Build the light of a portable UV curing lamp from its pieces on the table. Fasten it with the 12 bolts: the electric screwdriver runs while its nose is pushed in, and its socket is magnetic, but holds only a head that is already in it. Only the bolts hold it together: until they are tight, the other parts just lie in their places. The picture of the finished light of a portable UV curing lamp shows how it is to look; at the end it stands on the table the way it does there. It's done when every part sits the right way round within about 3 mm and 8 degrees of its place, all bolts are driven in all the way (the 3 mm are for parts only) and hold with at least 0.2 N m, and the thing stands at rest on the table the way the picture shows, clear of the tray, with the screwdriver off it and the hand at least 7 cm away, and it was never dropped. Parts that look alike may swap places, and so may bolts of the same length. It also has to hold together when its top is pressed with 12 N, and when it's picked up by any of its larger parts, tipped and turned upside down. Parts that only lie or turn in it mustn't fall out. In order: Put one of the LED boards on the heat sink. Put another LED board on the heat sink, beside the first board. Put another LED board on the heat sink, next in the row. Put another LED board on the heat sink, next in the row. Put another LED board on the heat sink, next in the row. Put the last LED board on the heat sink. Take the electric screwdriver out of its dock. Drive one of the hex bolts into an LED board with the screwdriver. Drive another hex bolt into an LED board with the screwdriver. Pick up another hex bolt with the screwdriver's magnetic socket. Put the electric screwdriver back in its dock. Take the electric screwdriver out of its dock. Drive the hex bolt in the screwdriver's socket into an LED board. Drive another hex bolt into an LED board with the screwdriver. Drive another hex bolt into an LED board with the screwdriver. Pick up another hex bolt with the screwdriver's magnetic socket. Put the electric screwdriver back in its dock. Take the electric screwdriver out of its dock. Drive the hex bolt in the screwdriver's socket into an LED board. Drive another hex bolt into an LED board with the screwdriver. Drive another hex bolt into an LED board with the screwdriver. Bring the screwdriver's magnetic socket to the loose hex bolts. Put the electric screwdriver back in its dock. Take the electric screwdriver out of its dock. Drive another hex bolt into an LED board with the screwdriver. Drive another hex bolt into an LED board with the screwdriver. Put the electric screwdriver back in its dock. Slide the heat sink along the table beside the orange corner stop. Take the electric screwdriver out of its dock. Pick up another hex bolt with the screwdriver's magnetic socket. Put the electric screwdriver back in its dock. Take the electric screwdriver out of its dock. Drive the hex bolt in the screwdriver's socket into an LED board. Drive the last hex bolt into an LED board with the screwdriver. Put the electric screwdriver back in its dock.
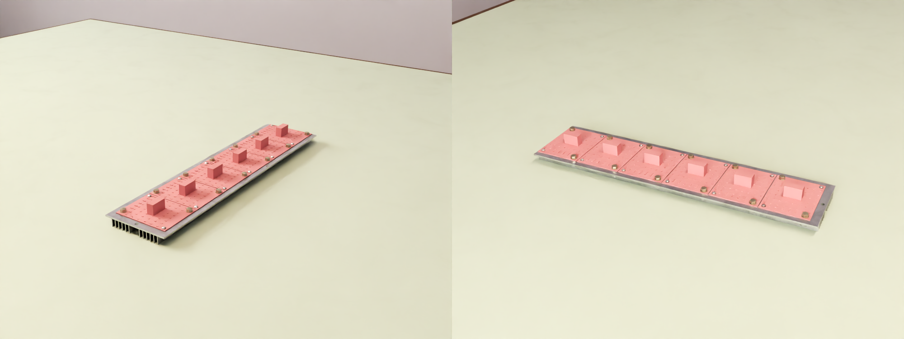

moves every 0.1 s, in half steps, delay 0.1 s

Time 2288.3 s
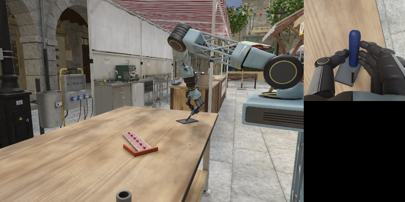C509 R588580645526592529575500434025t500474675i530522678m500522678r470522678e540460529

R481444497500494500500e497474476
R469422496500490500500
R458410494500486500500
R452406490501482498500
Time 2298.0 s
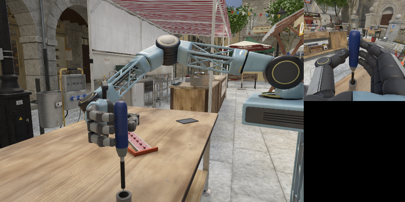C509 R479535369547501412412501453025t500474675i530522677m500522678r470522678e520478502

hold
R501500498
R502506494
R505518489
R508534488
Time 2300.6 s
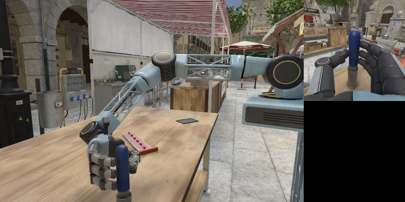C509 R480562367547501412412501453025t500474675i530522677m500522678r470522678e516497497

hold
Rt500500499i500501500m500501500r500501500
Ri500501500m500501500r500501500
Rt500496500i500505500m500505500r500505500
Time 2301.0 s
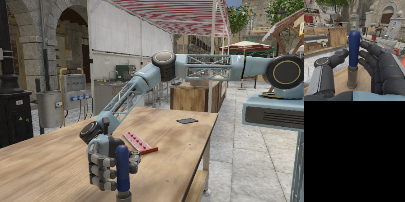C509 R480562367547501412412501453029t500471676i530524678m500524678r470524678e516497497

Rt500492500i500509500m500509500r500509500
Rt500491500i500507500
Rt500496500i500505500m500505500
hold
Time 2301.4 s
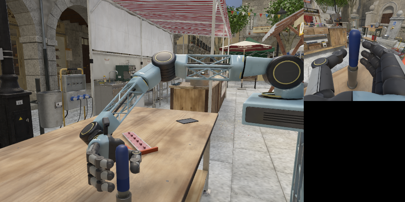C509 R480562367547501412412501453044t500464675i530531678m500532678r470532678e516497497

hold
Rt500501500
hold
hold
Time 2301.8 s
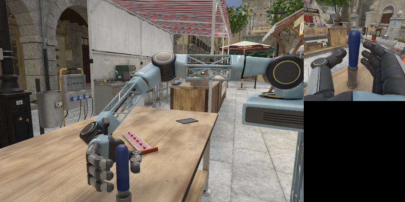C509 R480562367547501412412501453045t500464675i530532678m500532678r470533679e516497497

hold
hold
hold
hold
hold
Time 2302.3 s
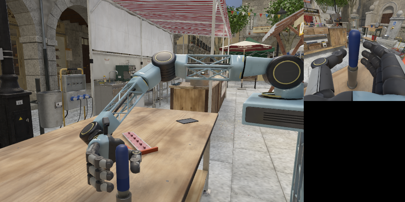C509 R480562367547501412412501453045t500465675i530533678m500532678r470533679e516497497

hold
hold
hold
hold
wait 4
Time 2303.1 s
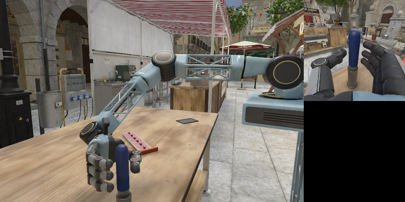C509 R480562367547501412412501453045t500465675i530533678m500532678r470533679e516497497

hold
hold
hold
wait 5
R500502500498500499500
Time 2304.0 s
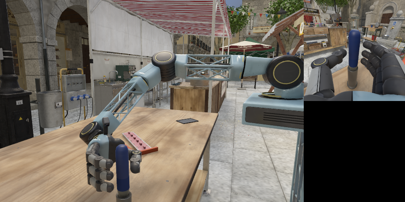C509 R480562367547501412412501453045t500465675i530533678m500532678r470533679e516497497

hold
hold
R502498501499500502500
hold
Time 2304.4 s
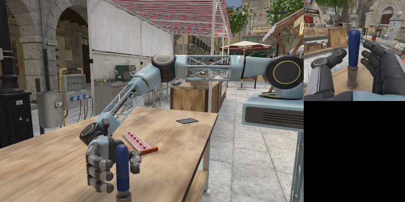C509 R480562367547500412412501453045t500465675i530533678m500532678r470533679e516498497

hold
hold
hold
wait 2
Rt500502500i500498500m500498500r500497499
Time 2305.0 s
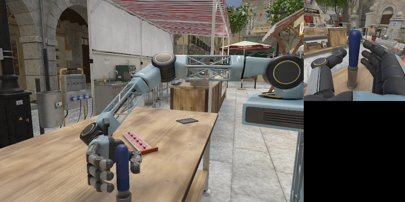C509 R480562367547500412412500453045t500465675i530533678m500532678r470533679e516498497

Rt500505500i500495500m500494500r500493499
Rt500508500i500491500m500491500r500490500
Rt500511500i500489500m500489500r500488500
Rt500511500i500490500m500494500r500495500
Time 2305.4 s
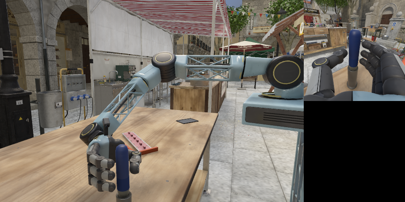C509 R480562367547500412412500453036t500468675i530528678m500528678r470527678e516498497

Rt500502500i500495500m500495500r500499500
Rt500506498i500498499m500497499r500496499
Rt500516494i500492497m500491497r500490497
Rt500526489i500488495m500487495r500485495
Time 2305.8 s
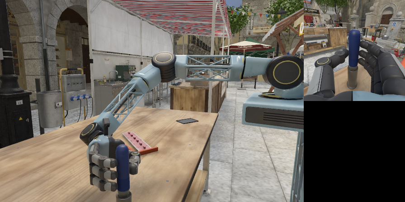C509 R480562367547500412412500453028t500472676i530523679m500523679r470523678e516498497

Rt500526489i500487495m500487495
Rt500527489i500486495m500486495r500485495
Rt500526489
hold
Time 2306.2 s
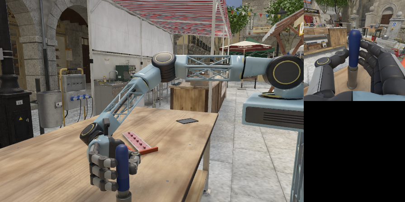C509 R480562367547500412412500453025t500474675i530522678m500522678r470522678e516498497

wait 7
R500498500
R500494500
R502478501
R501458503
R499440502
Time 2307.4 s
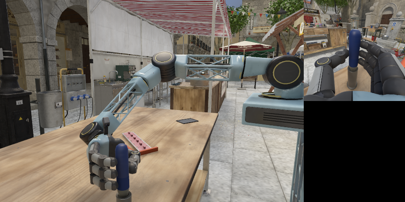C509 R480561367547500412412500453025t500474675i530522678m500522678r470522678e516497497

R499430502
R500422500
R502418501
R502428501
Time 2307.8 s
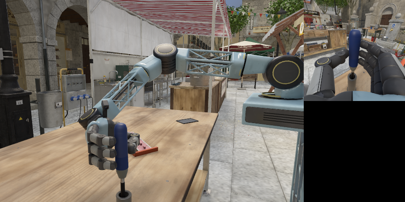C509 R480546367547501412412500453025t500474675i530522678m500522678r470522678e518487500

R501442503
R502462501
R503478499
hold
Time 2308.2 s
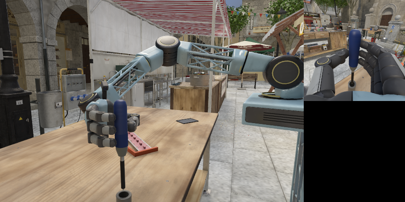C509 R480534368547501412412500453025t500474675i530522678m500522678r470522678e520479501

R500496500
hold
hold
hold
hold
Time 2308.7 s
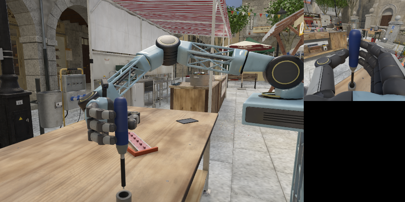C509 R480533367547500412412500453025t500474675i530522678m500522678r470522678e520479501

hold
hold
hold
hold
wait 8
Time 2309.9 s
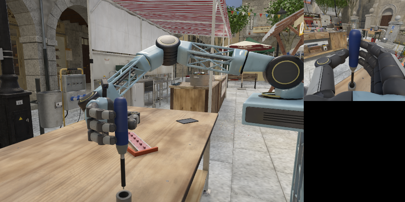C509 R480533367547500412412500453025t500474675i530522678m500522678r470522678e520479501

hold
hold
hold
hold
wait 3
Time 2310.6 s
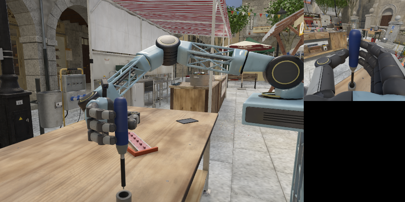C509 R480533367547500412412500453025t500474675i530522678m500522678r470522678e520479501

hold
hold
hold
Rr500484495
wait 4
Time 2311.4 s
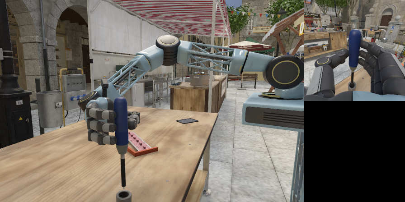C509 R480533367547500412412500453025t500474675i530522678m500522678r470522678e520479501

hold
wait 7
Rt500525490
hold
hold
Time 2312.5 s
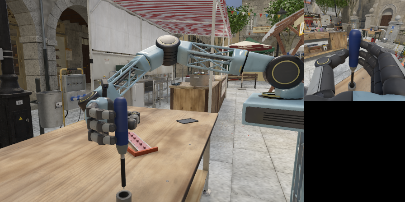C509 R480533367547500412412500453025t500474675i530522678m500522678r470522678e520479501

hold
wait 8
Rr500484494
hold
hold
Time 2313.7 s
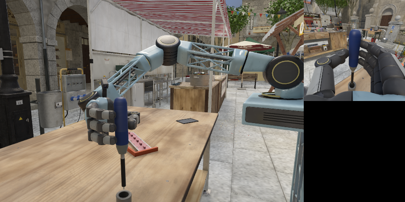C509 R480533367547500412412500453025t500474675i530522678m500522678r470522678e520479501

hold
hold
hold
hold
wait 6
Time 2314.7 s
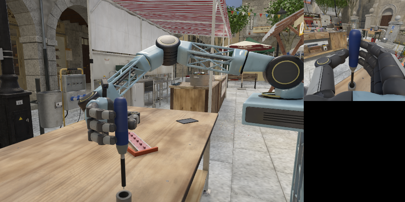C509 R480533367547500412412500453025t500474675i530522678m500522678r470522678e520479501

hold
hold
hold
hold
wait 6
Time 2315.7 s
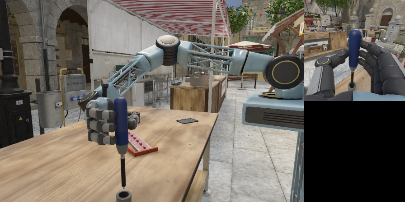C509 R480533367547500412412500453025t500474675i530522678m500522678r470522678e520479501

hold
hold
hold
hold
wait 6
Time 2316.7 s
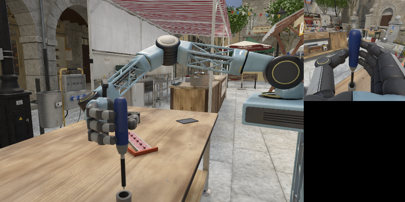C509 R480533367547500412412500453025t500474675i530522678m500522678r470522678e520479501

hold
R501498503
R501498506
R503498521500502500500
R504498541500504500500e515484532
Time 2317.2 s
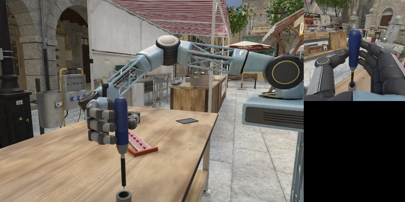C509 R480533368547500412412500453025t500474675i530522678m500522678r470522678e520479502

R505502565500508500500
R506508583500512500500
R503514600500516500500
R502518609500520500500
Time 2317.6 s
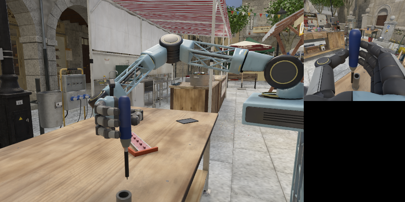C509 R481534383540501408408500460025t500474675i530522678m500522678r470522678e525476512

R506520614500520500500
R511524615502522501500
R512526613502522501500
R512528606500520500500
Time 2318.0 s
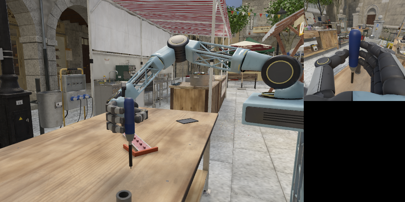C509 R482539407524501403403500476025t500474675i530522678m500522678r470522678e537474533

R510528602500520500500
R510526602500520500500e565498564
R509520606500522500500
R508518608501522498500
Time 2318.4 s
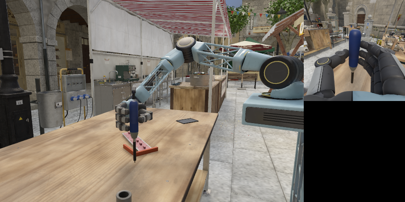C509 R483545430508501400400500492025t500474675i530522678m500522678r470522678e552474550

R507512610501520498500
R507508613500520500500
R509506614500522500500
R510508616500522500500
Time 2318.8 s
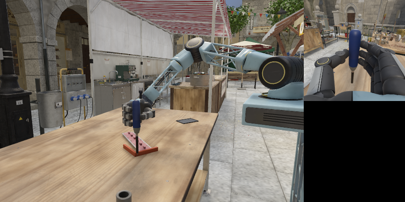C509 R484548454491502400400500509025t500474675i530522678m500522678r470522678e568473562

R507512610502520501500
R503516600500518500500m500486495
R502522585500514500500
R502528566500510500500e523514515
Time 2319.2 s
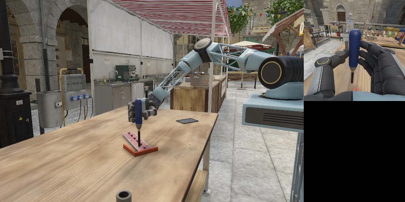C509 R485551477477502403403500523025t500474675i530522678m500522678r470522678e583473571

R502528544500506500500
R503524528
R503516517500502500500
R501506510
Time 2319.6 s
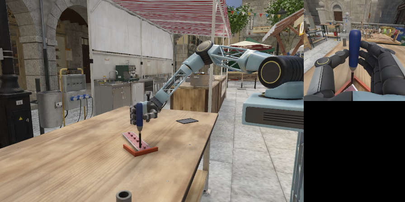C509 R486557486473502404404500527025t500474675i530522678m500522678r470522678e587477574

hold
hold
hold
hold
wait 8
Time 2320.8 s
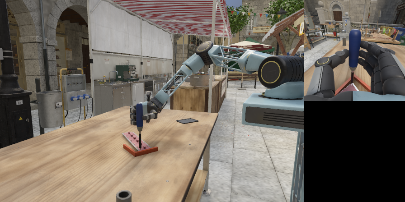C509 R486557487472502404404500528025t500474675i530522678m500522678r470522678e587477574

hold
hold
hold
hold
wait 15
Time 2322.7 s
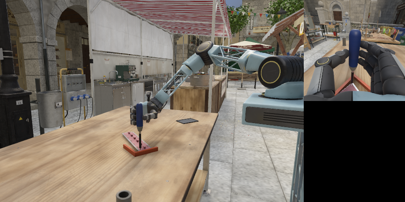C509 R486557487472502404404500528025t500474675i530522678m500522678r470522678e587477574

hold
hold
hold
hold
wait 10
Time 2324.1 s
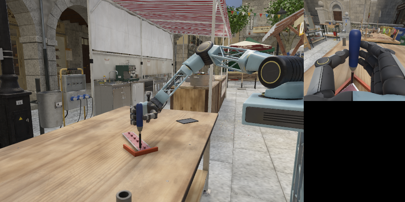C509 R486557487472502404404500528025t500474675i530522678m500522678r470522678e587477574

hold
hold
hold
hold
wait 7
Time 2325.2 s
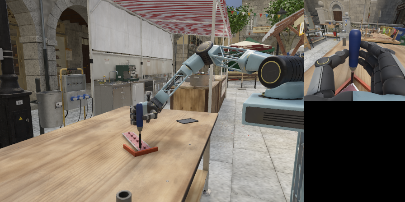C509 R486557487472502404404500528025t500474675i530522678m500522678r470522678e587477574

hold
hold
hold
hold
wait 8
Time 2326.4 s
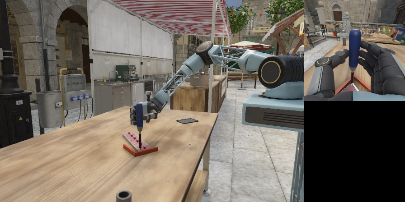C509 R486557487472502404404500528025t500474675i530522678m500522678r470522678e587477574

hold
hold
hold
hold
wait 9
